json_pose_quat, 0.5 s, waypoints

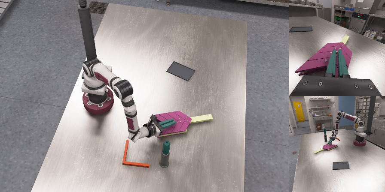R 424 -83 54, 67 66 -33, 71 -71 2, 6. Camera 445 -1022 1514, -11 59 -80, 98 19 1
{"arm": {"position": [0.424, -0.083, 0.054], "rotation": [0.214, -0.751, -0.317, -0.538], "gripper": 0.006}}

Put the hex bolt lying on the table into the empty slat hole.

{"arm": {"position": [0.423, -0.083, 0.050], "gripper": 0.000}}
